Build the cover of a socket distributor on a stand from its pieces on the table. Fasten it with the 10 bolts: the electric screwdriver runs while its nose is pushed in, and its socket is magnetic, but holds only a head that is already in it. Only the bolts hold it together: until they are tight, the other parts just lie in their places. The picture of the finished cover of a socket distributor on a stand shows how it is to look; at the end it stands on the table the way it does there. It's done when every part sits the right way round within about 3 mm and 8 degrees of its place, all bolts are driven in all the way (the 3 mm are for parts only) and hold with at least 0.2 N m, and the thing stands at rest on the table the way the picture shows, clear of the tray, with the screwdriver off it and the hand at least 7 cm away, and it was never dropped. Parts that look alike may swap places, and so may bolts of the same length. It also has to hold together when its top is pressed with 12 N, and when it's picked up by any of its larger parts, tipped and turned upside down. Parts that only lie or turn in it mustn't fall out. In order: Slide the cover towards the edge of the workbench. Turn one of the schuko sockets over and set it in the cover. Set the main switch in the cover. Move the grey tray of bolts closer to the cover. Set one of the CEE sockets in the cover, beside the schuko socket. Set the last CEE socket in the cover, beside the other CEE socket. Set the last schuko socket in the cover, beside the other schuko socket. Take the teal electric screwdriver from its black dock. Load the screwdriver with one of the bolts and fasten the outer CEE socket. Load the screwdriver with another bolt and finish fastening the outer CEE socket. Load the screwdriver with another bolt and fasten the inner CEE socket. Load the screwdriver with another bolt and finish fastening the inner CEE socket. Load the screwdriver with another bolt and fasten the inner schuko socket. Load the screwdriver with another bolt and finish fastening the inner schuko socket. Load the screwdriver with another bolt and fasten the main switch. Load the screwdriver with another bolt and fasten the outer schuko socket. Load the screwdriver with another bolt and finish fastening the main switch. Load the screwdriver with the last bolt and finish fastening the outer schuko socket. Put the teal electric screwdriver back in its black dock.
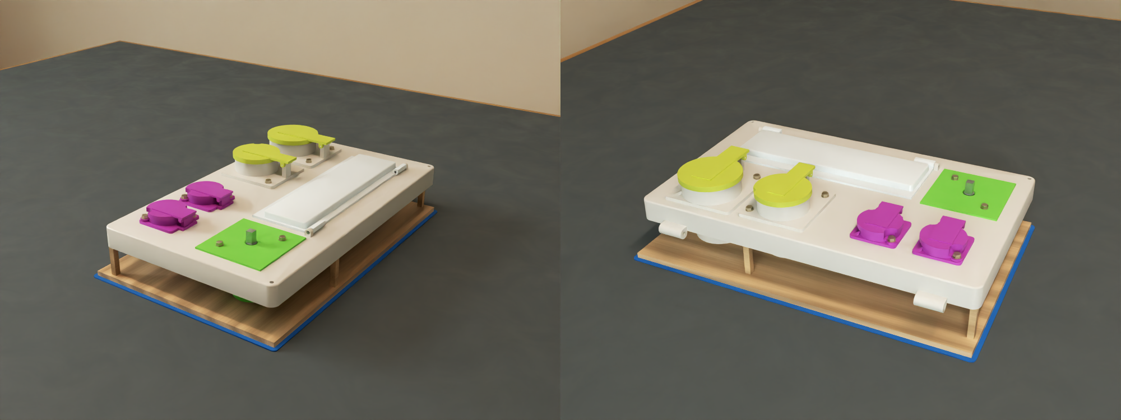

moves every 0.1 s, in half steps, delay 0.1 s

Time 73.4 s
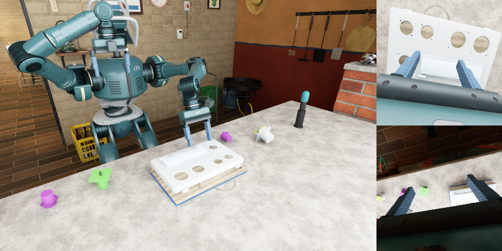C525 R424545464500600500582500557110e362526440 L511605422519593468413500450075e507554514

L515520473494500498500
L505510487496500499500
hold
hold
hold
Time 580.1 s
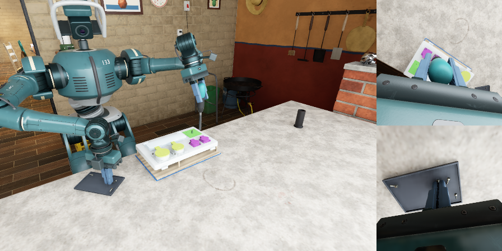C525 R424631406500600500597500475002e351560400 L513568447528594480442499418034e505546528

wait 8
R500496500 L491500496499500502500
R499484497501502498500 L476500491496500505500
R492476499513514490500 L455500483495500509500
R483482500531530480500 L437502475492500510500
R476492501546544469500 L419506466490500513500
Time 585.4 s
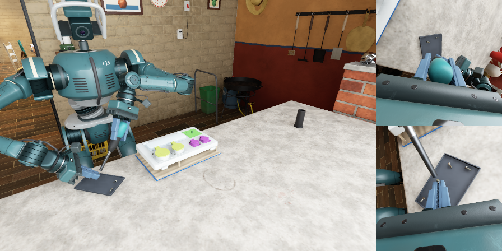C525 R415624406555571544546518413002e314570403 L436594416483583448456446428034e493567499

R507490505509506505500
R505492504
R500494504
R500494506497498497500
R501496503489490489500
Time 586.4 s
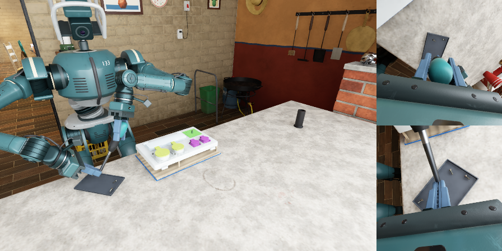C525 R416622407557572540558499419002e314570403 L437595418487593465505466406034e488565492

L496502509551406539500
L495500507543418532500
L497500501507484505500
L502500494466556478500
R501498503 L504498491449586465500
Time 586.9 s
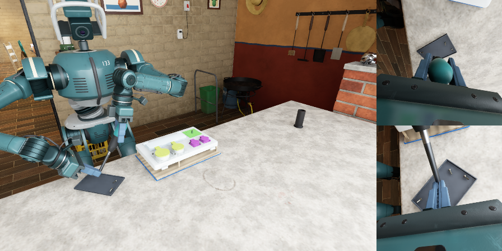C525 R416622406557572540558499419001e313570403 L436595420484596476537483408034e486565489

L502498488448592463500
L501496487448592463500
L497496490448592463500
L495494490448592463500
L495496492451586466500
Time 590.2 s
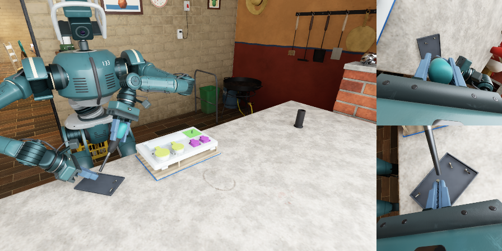C525 R413625405556572540559499419002e312571404 L436594415482583447454445430034e493567499

L500498500503496503500
hold
L502498501500500500500
L501498503
hold
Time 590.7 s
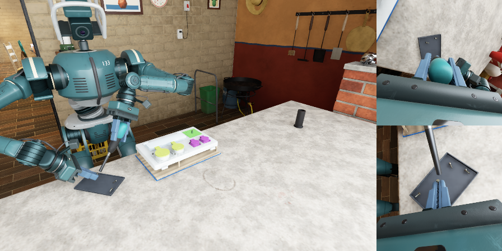C525 R413625405556572540559499419002e312571404 L437594415482583448456446428034e493567498

hold
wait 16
R500500500498500499500
R502500501493496495500
R506498500488490491500
R509496499483484489500
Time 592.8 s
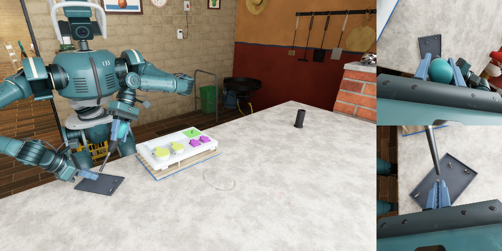C525 R414625405557572539561495421002e312571404 L437594415482583448456446428034e493567498

R511494500480482486500
R511494500482486486500
R506494500488490491500
R504492500495494496500
R504494501
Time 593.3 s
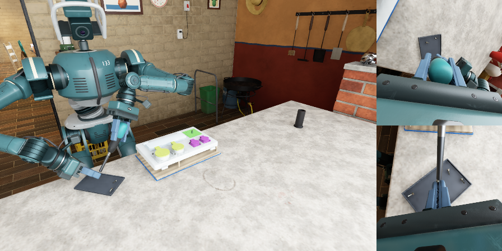C525 R416623405560572536569477432002e312572404 L437594415482583448456446428034e493567498

R504496500
R505496498502502501500
R504498500512512509500
R500498504522520515500e510490495 L497500501504492506500
R498498506524520516500 L499502504524458520500
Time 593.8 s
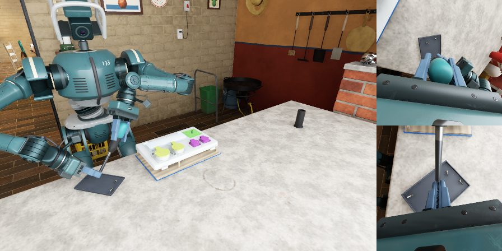C525 R417622405558572537566484427002e314570403 L437594415483584448457446428034e493567498

R498498506520518514500 L498504506543424534500
R499500502512510509500 L497506507551408539500
R501498503 L496504509551406539500
L494502510551406539500
L495500509542424531500
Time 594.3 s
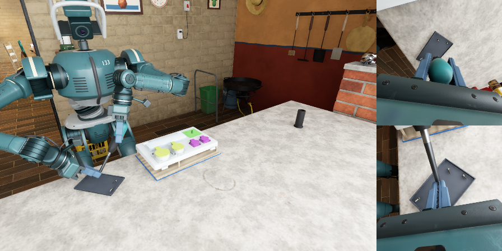C525 R416622406556573540559499419002e314570403 L437595419484596476535483408034e485565488

L497498501501492503500
L503498493464560475500
L502496490449588465500
L502496490447592465500
L498494489447592465500
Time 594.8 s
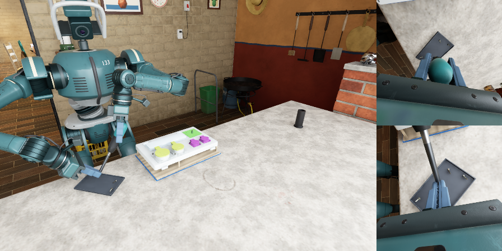C525 R416622406556573540559499419002e314570403 L437595417487593465507466406034e489565493

L495494490447592465500
L495492492447594465500
R501498503 L494494493453584467500
L495496496471550480500
L496498499
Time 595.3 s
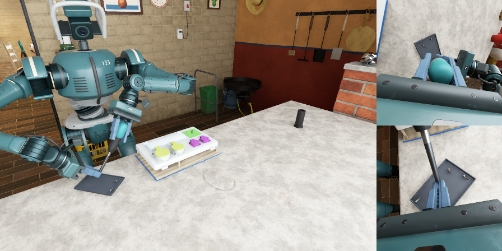C525 R416622406556573540559499419001e314570403 L436593414474576440430442458034e496568504

hold
hold
R502496501
hold
R502498501
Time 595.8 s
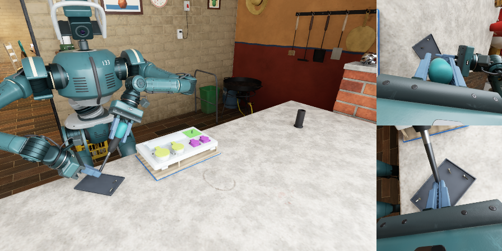C525 R416622406556573540559499419001e314570403 L436593414473575439428443461034e496568504

hold
hold
hold
hold
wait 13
R502498501501500498514
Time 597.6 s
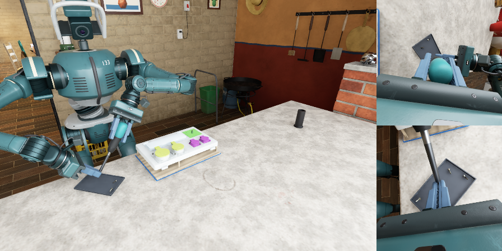C525 R416622406556573540559499419002e314570403 L436593414473575439428443461034e496568504

R502498501501500498508
hold
hold
R495502496499500504500
R488502487495498507500
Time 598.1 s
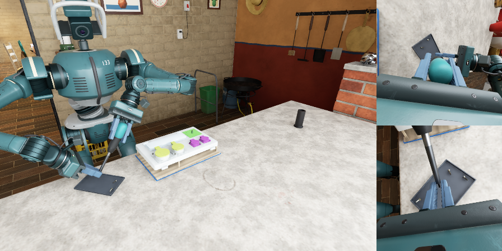C525 R416622406555573540559499419010e314569403 L435593414473575439428442461034e496568504

R497504486481492521500 L506496507
R520508493463484541500 L516490515503498497500
R537508497451480554500 L530480529506494496500
R541504494448482557500 L541472539507492494500
R535500492453484548500e630448501 L551466550510490491500
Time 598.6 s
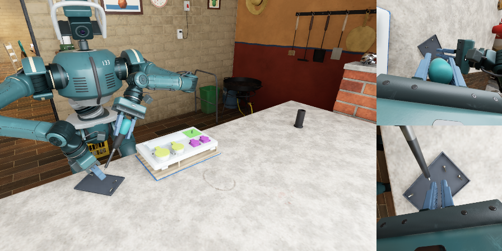C525 R422623404518597516570498429009e338560398 L442590420478578441428446456034e499565509

R524498492465488534500 L561460558513488488500
R512496496481494521500 L568460563516486487500
R506496500493496508500 L569462565516486487500
R502500501 L572470569516486487500
R500500500500500500500 L574472569514486486500
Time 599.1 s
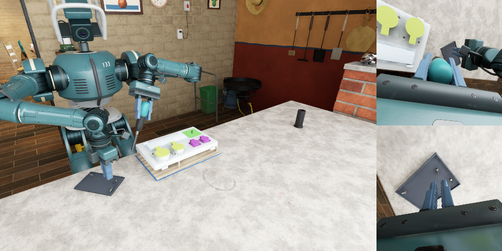C525 R426623403500600500575500434009e352554400 L460580437495587451429462441034e504556521

L575474572514486486500e511470560
L576478570517486485500
L575482572517486485500
L575486572517484485500
L574488574517484485500
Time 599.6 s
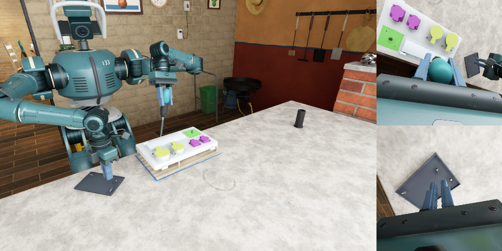C525 R426623403500600500575500434009e352553400 L481574457513593465434482427034e507550538

L574492576517484485500
L568500569516486487500
L557512557513488490500
L541522539509492493500
L518528520
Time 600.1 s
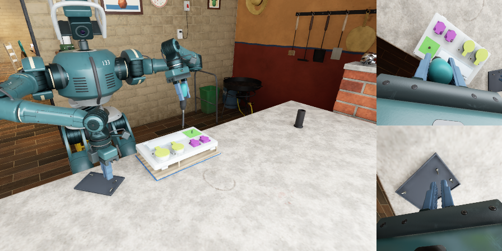C525 R426623403500600500575500434009e352553400 L498576474527594479442498419034e506551552

L504522506
hold
L500500500
hold
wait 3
L500498500501500498500
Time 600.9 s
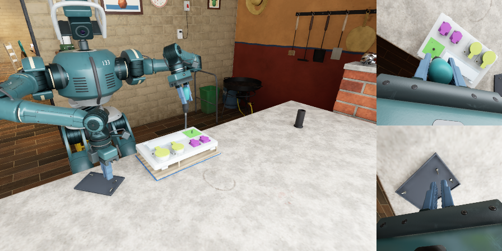C525 R426623403500600500575500434009e352553400 L498579474527594479442499418034e506552553

hold
hold
hold
hold
hold
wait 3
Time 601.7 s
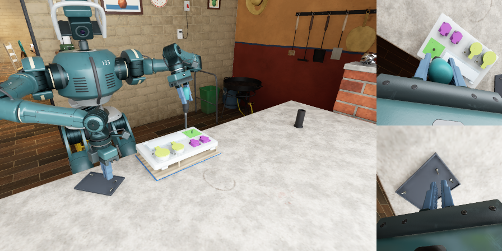C525 R426623403500600500575500434009e352553400 L498579474528594480442500418034e506552553

hold
hold
hold
hold
hold
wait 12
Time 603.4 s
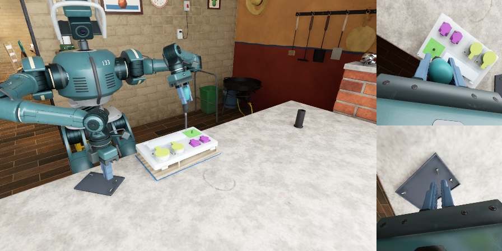C525 R426623403500600500575500434009e352553400 L498579474528594480442500418034e506552553

hold
hold
hold
hold
hold
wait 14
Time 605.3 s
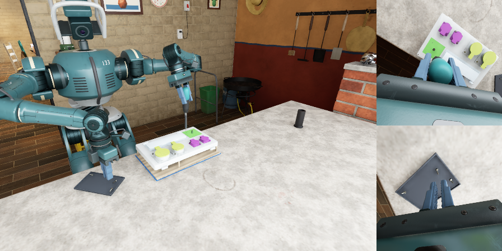C525 R426623403500600500575500434009e352553400 L498579474528594480442500418034e506552553

hold
hold
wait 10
L500504500
L502512501
L504516501
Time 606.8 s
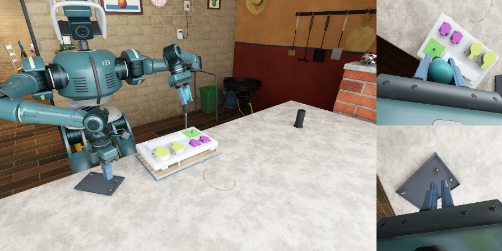C525 R426623403500600500575500434009e352553400 L498581474528594480442500418034e506552553

L502514501
L500508500
L500502500
hold
hold
hold
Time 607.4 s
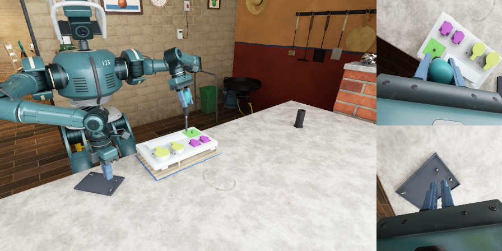C525 R426623403500600500575500434009e352553400 L499583475528594480442500418034e506553554

hold
L500500500
L500504500
L500508500
L500510500
L500508500
hold
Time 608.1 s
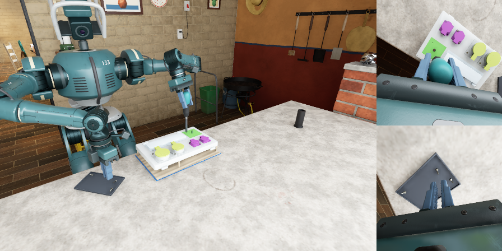C525 R426623403500600500575500434009e352553400 L499585475528594480442500418034e506553555

hold
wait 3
L500508500
hold
hold
L501508498
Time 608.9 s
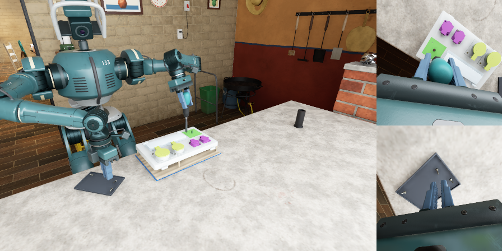C525 R426623403500600500575500434009e352553400 L499585475528594480442500418034e506553555

hold
R502506501
R505516504
R508528507500498500500 L500508500
R508534507
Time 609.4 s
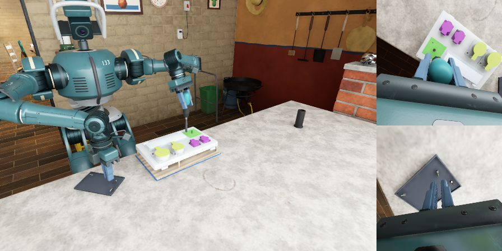C525 R427626404500600500575500434009e354555400 L499585475528594480442500418034e506553554

R507532505
R503524503
R500514500 L503508499
R500506500
L500508500
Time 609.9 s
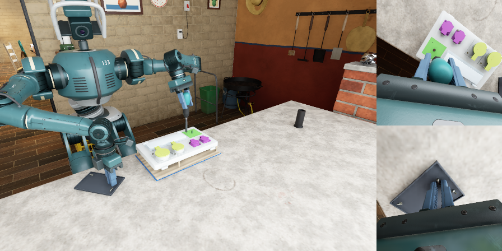C525 R428631404500600500576500434010e355558401 L499585475528594480442500418034e506553554

R500502500499498502490
hold
R501502498500500500500 L503508499
hold
L501508498
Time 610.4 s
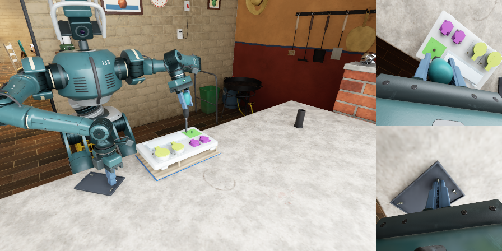C525 R427631404500600500576500435001e355558401 L499585475528594480442500418034e506554555

L500508500
hold
hold
L501508498
hold
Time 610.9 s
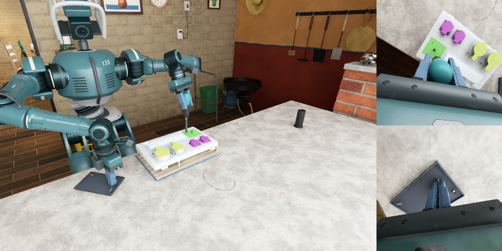C525 R428631404500600500576500435002e355558401 L499586475528594480442500418034e506554555

hold
L502508501
hold
hold
L501508498
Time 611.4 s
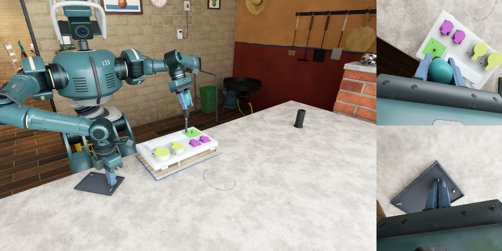C525 R428631404500600500576500435002e355558401 L499586475528594480442499418034e505554555

hold
hold
L500508500
hold
hold
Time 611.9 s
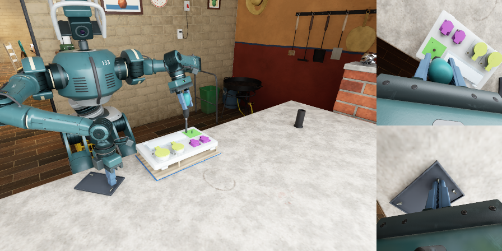C525 R427631404500600500576500435002e355558401 L499586475528594480442500418034e506554555

L501508498
hold
hold
L500510500
hold
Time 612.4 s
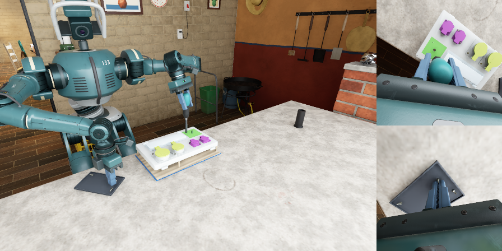C525 R427631404500600500576500435002e355558401 L499586475528594480442500418034e506554555

hold
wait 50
R500494500503502499500 L503498499
R496480500505502493500 L503484499
R482478502519508478500 L494468493497500501500
R464486505540516458500 L484448485495498502500
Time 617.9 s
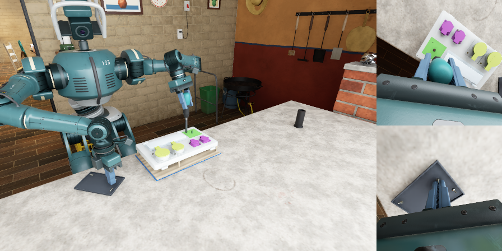C525 R427629405504600503575499434002e348558399 L499584474527594480442499418034e506553554

R453492505554522444500 L460456465495500507500
R452490503555522440500 L434478442490500513500
R460490499546520449500 L422494431487500516500
R470490499533514465500 L421500427486500518500
R483494500518508481500 L424506425486500518500
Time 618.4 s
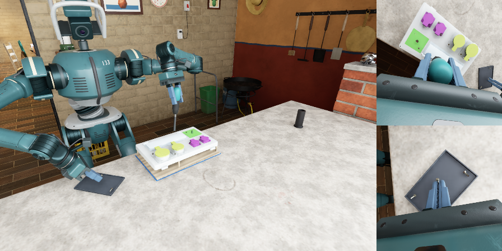C525 R415626405552577538560499420002e314570403 L484577461517594472443486419034e507552536

R493500497507504492500 L424512425486500518500
R498500499 L422516425486500518500
L424518425486500518500
L426522426487500516500
L428528427487500516500
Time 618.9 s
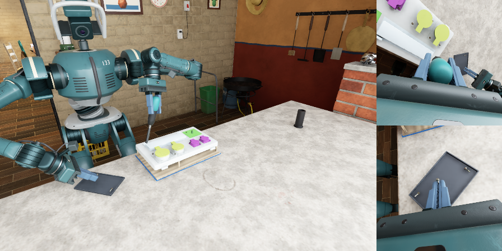C525 R413626405557571541558500419002e312571404 L462581440501592460448467421034e503557516

L427534429486500518500
L428536431486500518500
L434534438488500515500
L442528445489502513500
L455522457491502512500
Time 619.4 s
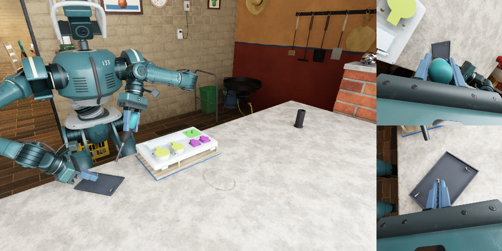C525 R413626405557571541558500419002e312571404 L443591421487586450454451426034e495566501

L470516471493500508500
L482510485
hold
hold
L502498501
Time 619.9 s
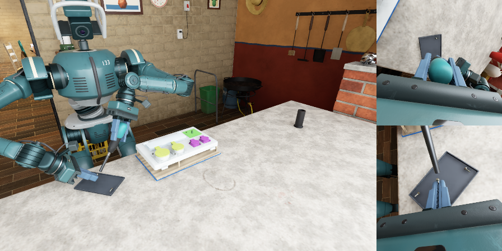C525 R413626405557571541558500419002e312571404 L436594416483583447457446428034e492568498

hold
hold
L500498500499500502500
hold
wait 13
R502498501505504504500
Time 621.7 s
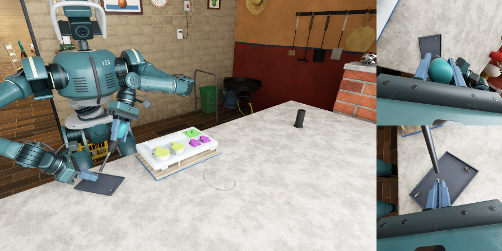C525 R413626405557571541558500419002e312571404 L437594416482583447457445428034e493568499

R504496501512510509500
R505494504518516514500
R505494504520518514500
R506492502516516513500
R506492502512510509500
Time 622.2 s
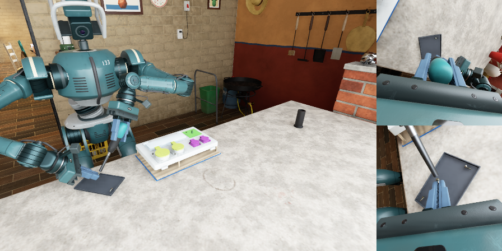C525 R414624406555571544546519413002e314570403 L437594416483583447457445428034e493568499

R505492504507506505500
R503494503
R500496504
R499496504497496497500
R502496501487488490500
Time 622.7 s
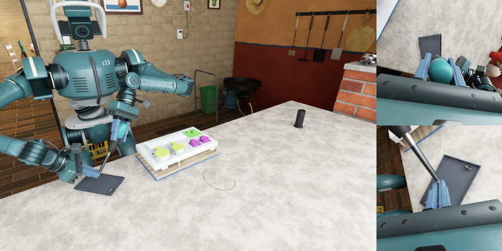C525 R415623406555571544544521413002e314570403 L436594416482583447457445428034e493568499

R503498497479480483500 L502500501505490504500
R504498495477478482500 L503502503525456518500
R504498495480482486500 L502504507544424530500
R503498497490490492500 L499504508551410535500
R499502497497498497500 L498502510552408537500
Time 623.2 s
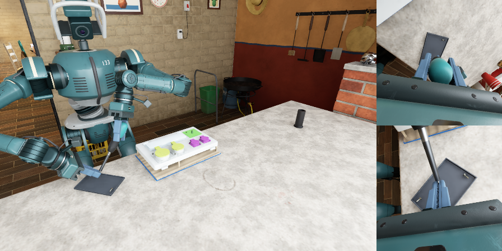C525 R416622406557572541559500419001e314570403 L437595418487593465508466406034e488567491

R500500500 L496500511551406539500
L495500509542424531500
L500498500501494503500
L503498493463562475500
L504494491448588463500
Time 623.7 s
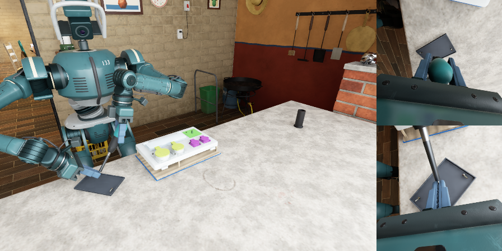C525 R416623405557571540558499419001e313570403 L436595419485596475536482408034e485567489

L502494488448592463500
L502494488448592463500
L499494491448592463500
L497492492448592463500
R500498500 L494492493452584464500
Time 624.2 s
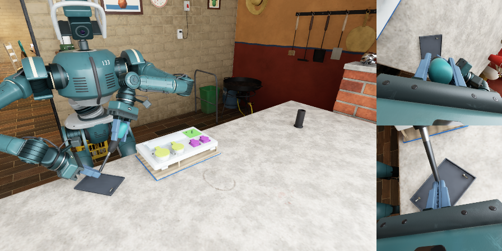C525 R416622406557571541558499419002e313571403 L436594415479580444445443439034e494569501

R502498501 L496494499472548478500
L500498500491514495500
R500498500
L500500500500500500500
hold
hold
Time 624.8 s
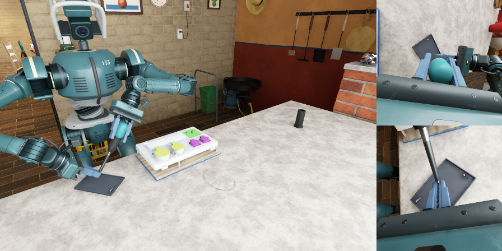C525 R416622406557571540558499419002e314570403 L436593414473574439429442461034e496569505

hold
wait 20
R500500500500500500515
R500498500500500500508
R499500502
hold
